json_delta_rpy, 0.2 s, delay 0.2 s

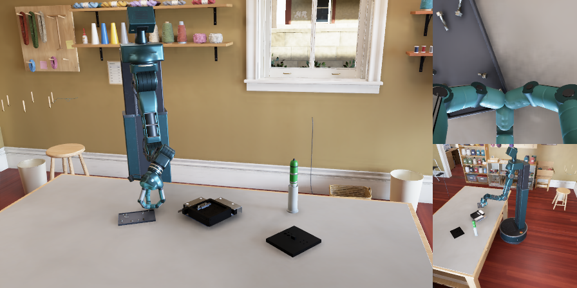R 497 -57 774, 11 -16 -98, -60 78 -19, 1, tips 0 -9 136, 7 4 136, -7 4 135. Base. Camera 2071 -161 1548, -92 24 -30, 26 97 -3

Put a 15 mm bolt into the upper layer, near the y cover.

{"arm": {"position": {"x": 0.1, "y": -0.9, "z": 2.0}, "rotation": {"roll": 0.5, "pitch": 0.0, "yaw": -0.5}, "index": {"index_x": -1.3, "index_y": -0.1, "index_z": 0.0}, "middle": {"middle_x": 0.1, "middle_y": -0.1, "middle_z": -1.4}}}
